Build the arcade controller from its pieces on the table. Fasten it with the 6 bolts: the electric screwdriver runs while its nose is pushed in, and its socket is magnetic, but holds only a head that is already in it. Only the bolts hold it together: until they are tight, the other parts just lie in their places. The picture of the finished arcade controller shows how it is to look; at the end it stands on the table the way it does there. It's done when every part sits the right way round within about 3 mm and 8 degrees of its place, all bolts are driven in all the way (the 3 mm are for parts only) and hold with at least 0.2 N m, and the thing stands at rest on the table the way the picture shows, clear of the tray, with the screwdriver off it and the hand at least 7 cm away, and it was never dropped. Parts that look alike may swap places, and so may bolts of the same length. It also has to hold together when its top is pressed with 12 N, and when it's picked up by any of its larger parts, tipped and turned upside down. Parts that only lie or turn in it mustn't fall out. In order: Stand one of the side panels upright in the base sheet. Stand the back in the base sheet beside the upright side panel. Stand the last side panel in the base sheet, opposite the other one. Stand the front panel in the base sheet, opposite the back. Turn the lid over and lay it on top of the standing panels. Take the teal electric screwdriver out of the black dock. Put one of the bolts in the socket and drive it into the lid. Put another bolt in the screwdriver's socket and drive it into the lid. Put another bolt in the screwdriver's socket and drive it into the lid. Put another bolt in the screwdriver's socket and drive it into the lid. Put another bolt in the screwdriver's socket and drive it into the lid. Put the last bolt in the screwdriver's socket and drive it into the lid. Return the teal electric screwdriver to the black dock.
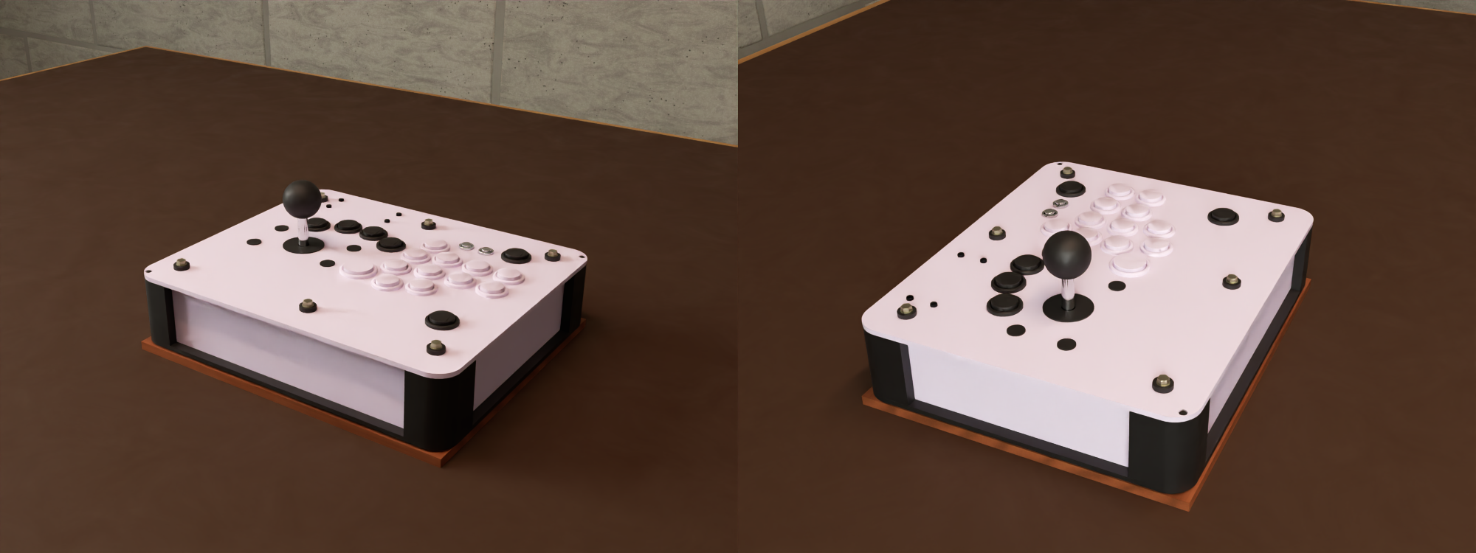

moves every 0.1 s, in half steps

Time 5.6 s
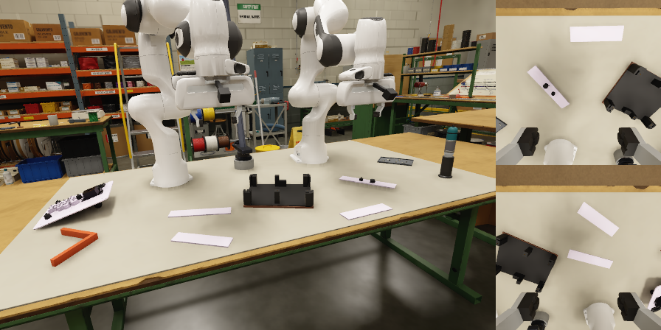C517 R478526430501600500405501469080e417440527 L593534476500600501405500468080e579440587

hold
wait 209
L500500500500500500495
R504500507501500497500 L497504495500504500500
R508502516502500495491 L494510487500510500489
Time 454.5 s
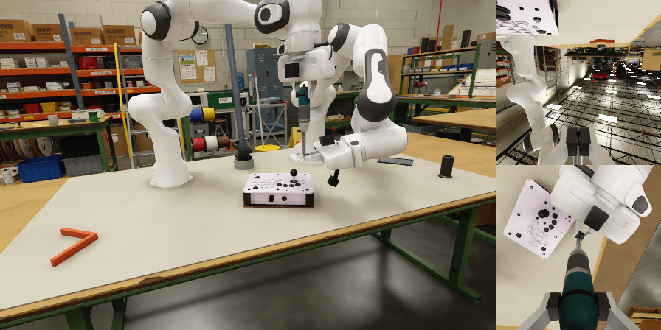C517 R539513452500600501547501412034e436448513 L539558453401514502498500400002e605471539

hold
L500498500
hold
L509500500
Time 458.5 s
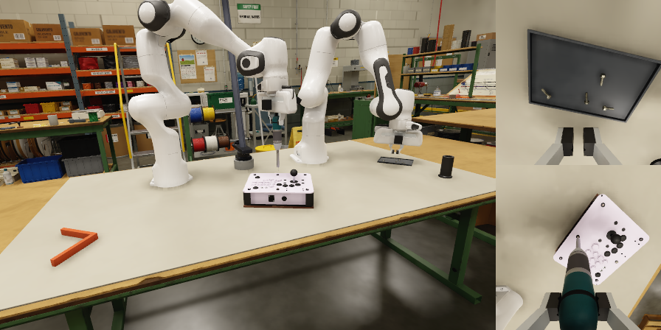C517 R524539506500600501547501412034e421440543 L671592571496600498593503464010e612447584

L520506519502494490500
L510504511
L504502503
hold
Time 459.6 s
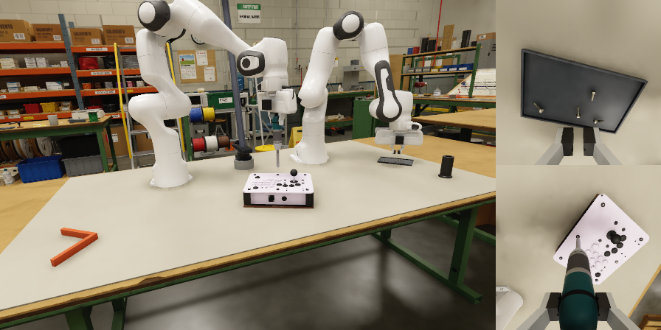C517 R524539506500600501547501412034e421440543 L674593573500600499594499466010e614448584

hold
hold
hold
hold
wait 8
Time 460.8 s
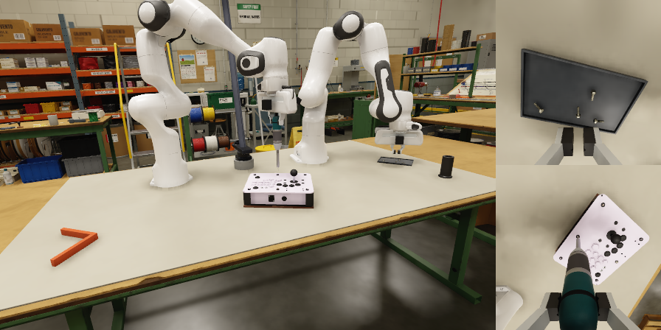C517 R524539506500600501547501412034e421440543 L674593573500600499594499466010e614448584

hold
hold
hold
hold
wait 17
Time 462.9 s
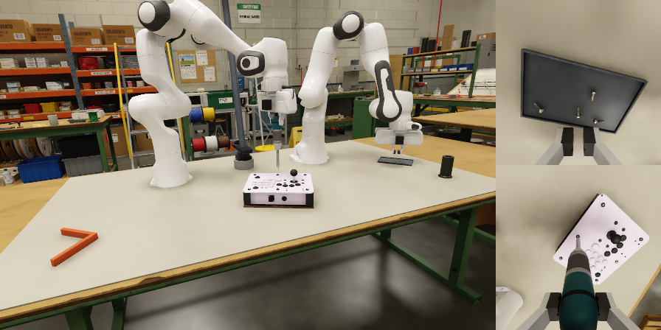C517 R524539506500600501547501412034e421440543 L674593573500600499594499466010e614448584

hold
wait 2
R498506501 L500506500
R498514501 L500514500
R498518501 L498526501
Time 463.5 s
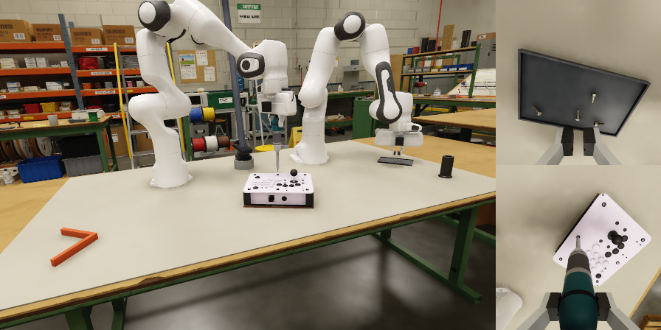C517 R524541506500600501547501412034e422440542 L674595573500600499594499467010e615449583

R500514500 L499536503500498500500
R500508500 L499534503
L500524500
R500500500 L501512497
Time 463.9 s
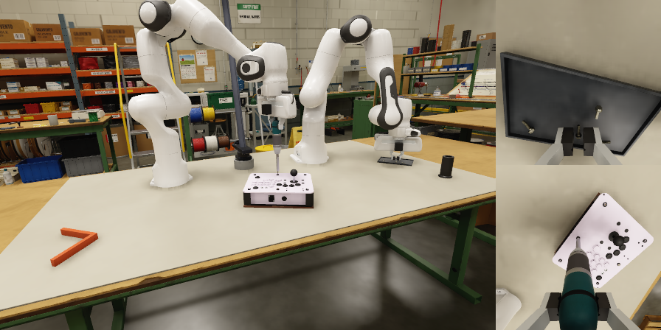C517 R524543506500600501547501412034e422440541 L674601573500600499594499467010e622453582

L500508500
R500500500
L500502500
R500500500
L500502500
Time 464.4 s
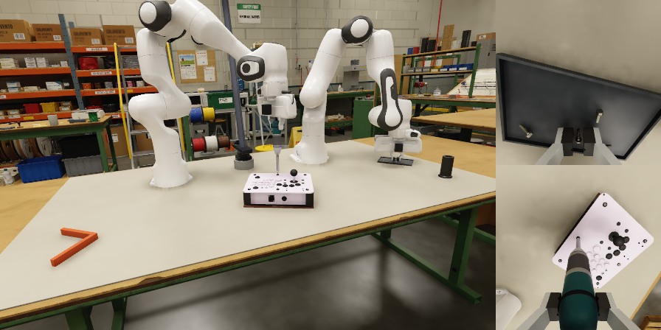C517 R524543506500600501547501412034e423440541 L674602573500600499595499467010e623454581

R499502498 L499502498
L499504498
L500504500
hold
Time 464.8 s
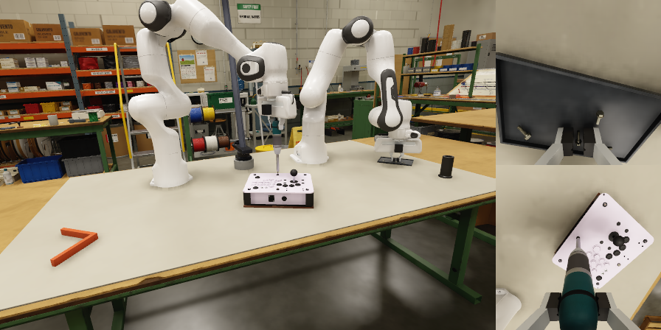C517 R524543506500600501547501412034e423440541 L674602573500600499595499467010e623454581

R498504501 L500502500
hold
hold
R500502500
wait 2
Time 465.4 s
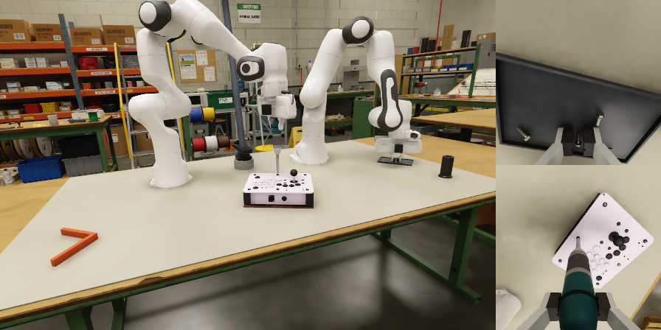C517 R524543506500600501547501412034e423440541 L674603573500600499595499467010e624454581

hold
hold
L500500500500500500490
hold
hold
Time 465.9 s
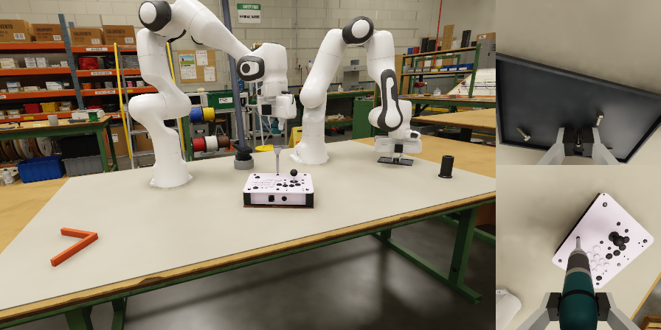C517 R524543506500600501547501412034e423440541 L674603573500600499595499467002e624454581

hold
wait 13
R498502501
R498500501
R497500499
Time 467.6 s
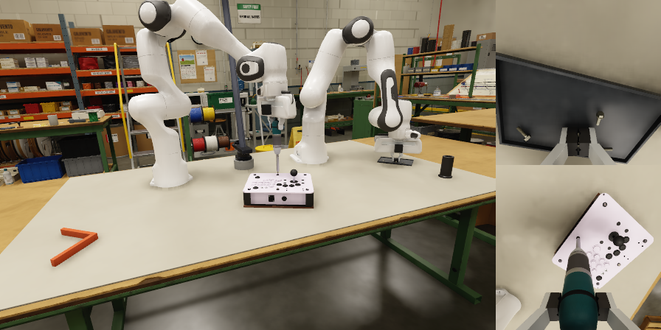C517 R524543506501600501547501412034e422440542 L674603573500600499595499467002e624454581

hold
R499498498
hold
R498498501
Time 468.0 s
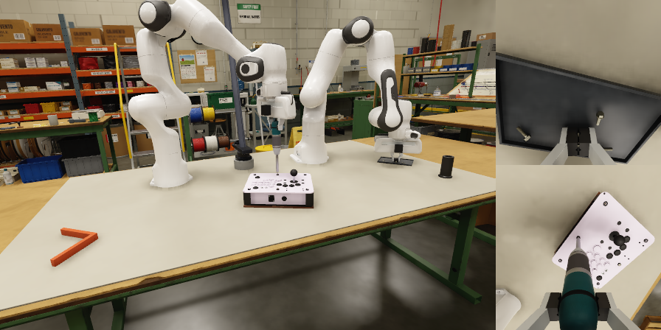C517 R523544506501600501547501412034e422440541 L674603573500600499595499467002e624454581

hold
R503498501
hold
R503500501
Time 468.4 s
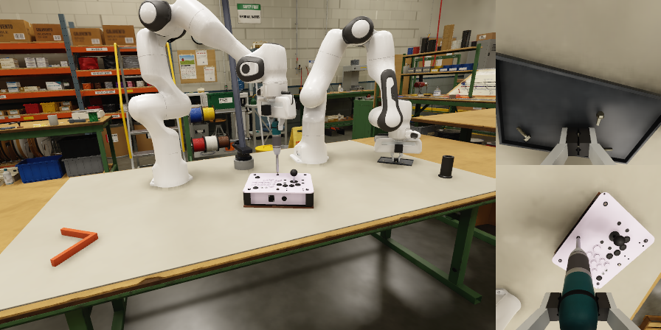C517 R523544506500600501547501412034e423440541 L674603573500600499595499467002e624454581

hold
hold
hold
hold
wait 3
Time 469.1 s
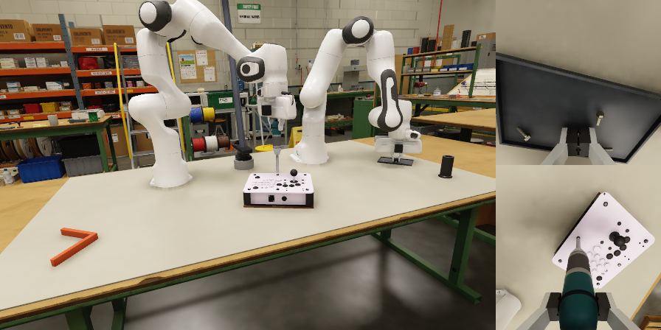C517 R524544506500600501547501412034e423440541 L674603573500600499595499467002e624454581

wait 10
R500502500
R500508500
R500512500
R500514500
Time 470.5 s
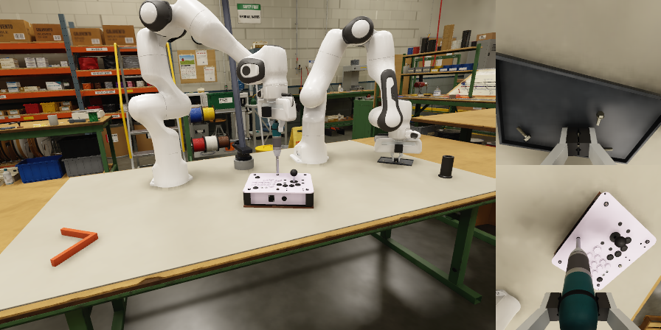C517 R524545506500600501547501412034e423440540 L674603573500600499595499467002e624454581

R500514500
R500514500
hold
R498512501
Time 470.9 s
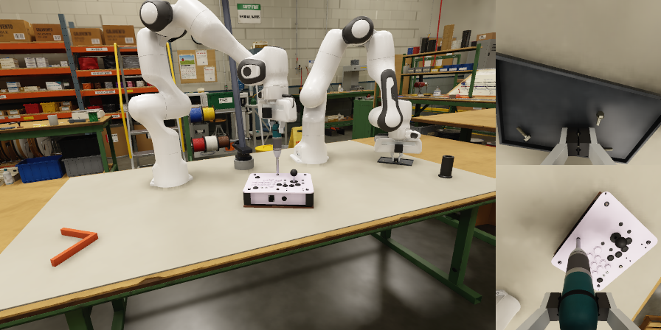C517 R524546506499600501547501412034e424440539 L674603573500600499595499467002e624454581

hold
R498514501
hold
R498514501
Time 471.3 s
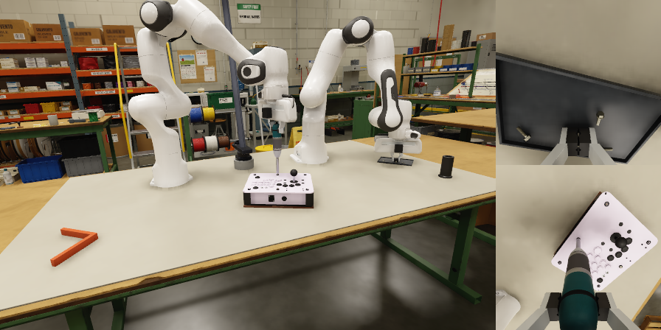C517 R524546506499600501547501412034e424440539 L674603573500600499595499467002e624454581

hold
R498514501
hold
R498516501
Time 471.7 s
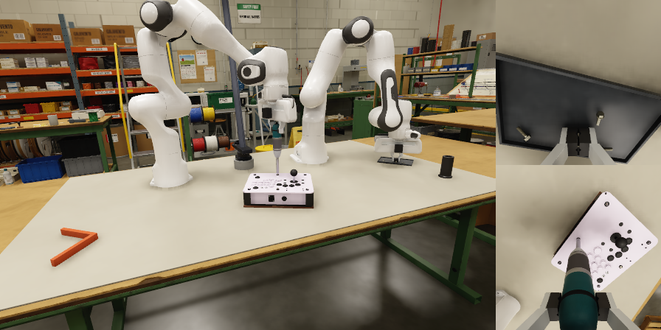C517 R524546506499600501547501412034e424440539 L674603573500600499595499467002e624454581

hold
R498514501
hold
hold
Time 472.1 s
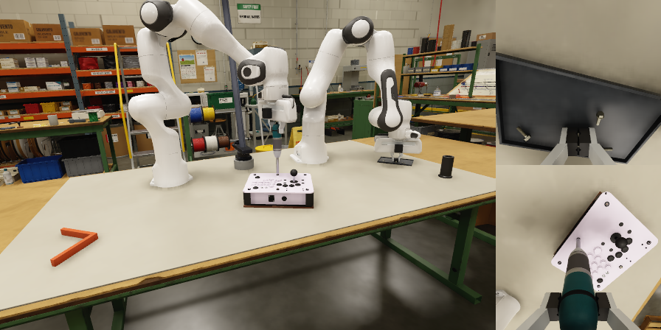C517 R524547506499600501547501412034e424440539 L674603573500600499595499467002e624454581

R498514501
hold
R498514501
hold
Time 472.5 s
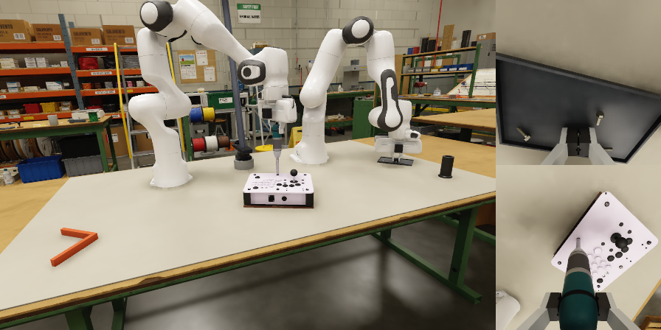C517 R524547506499600501547501412034e424440539 L674603573500600499595499467002e624454581

R498514501
hold
R498514501
hold
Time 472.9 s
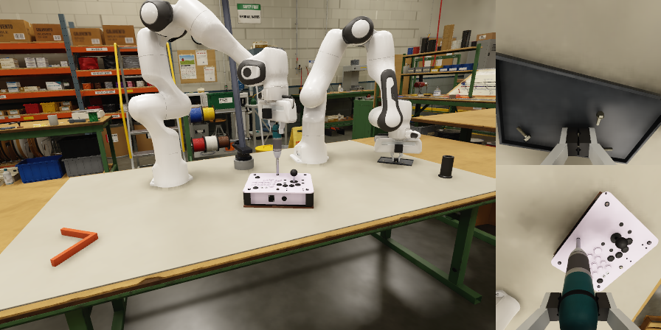C517 R524547506499600501547501412034e424440539 L674603573500600499595499467002e624454581

R498514501
hold
R498514501
hold
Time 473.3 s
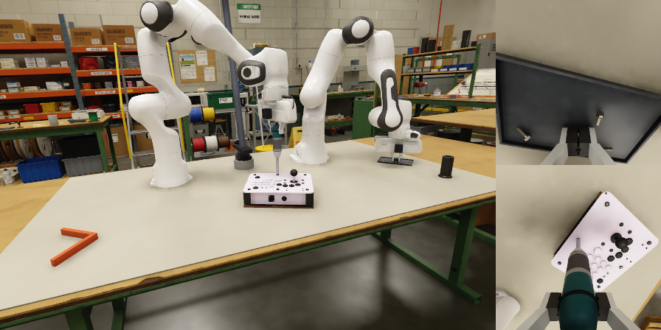C517 R524547506500600501547501412034e424440539 L674603573500600499595499467002e624454581

R498514501
hold
hold
R498514501
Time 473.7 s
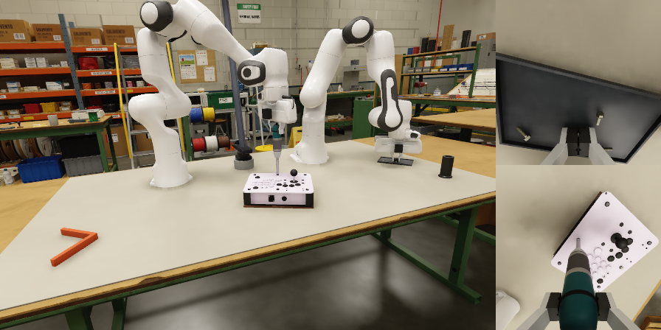C517 R524547506500600501547501412034e425440539 L674603573500600499595499467002e624454581

hold
hold
hold
hold
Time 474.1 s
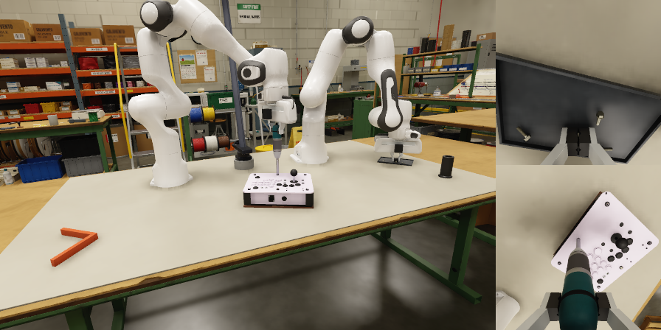C517 R524547506500600501547501412034e425440539 L674603573500600499595499467002e624454581

R498514501
hold
hold
hold
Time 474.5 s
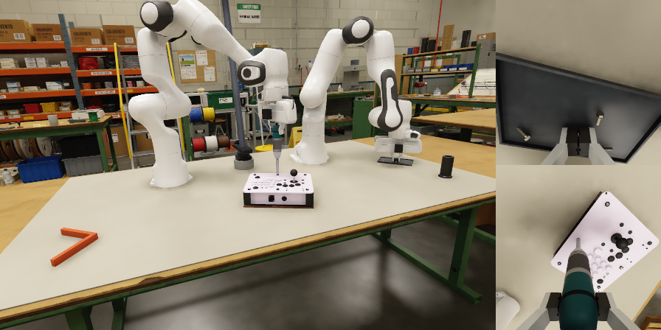C517 R524547506500600501547501412034e425440539 L674603573500600499595499467002e624454581

hold
hold
hold
hold
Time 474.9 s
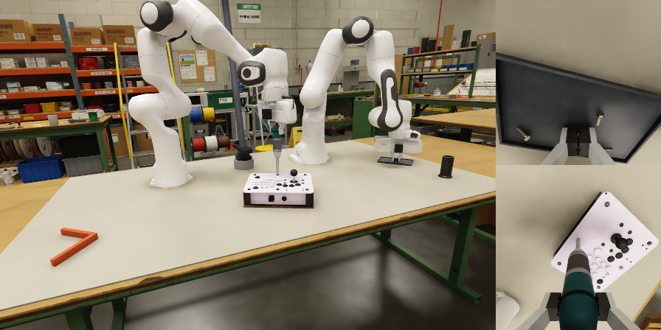C517 R524547506500600501547501412034e425440539 L674603573500600499595499467002e624454581

hold
R498514501
hold
hold
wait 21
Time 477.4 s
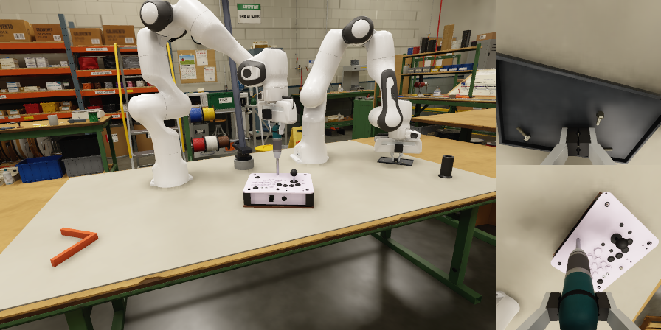C517 R524547506500600501547501412034e425440539 L674603573500600499595499467002e624454581

hold
hold
hold
hold
